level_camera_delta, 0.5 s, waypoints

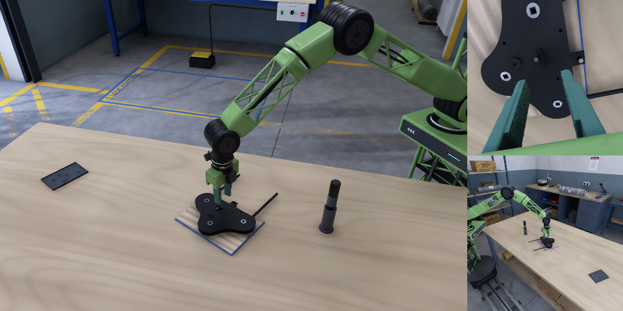R -34 839 918, 0 100 0, 62 0 79, 40. Base. Camera 923, 0 59 81, 100 0 0

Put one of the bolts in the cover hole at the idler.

R500500500500500500500 B519484500
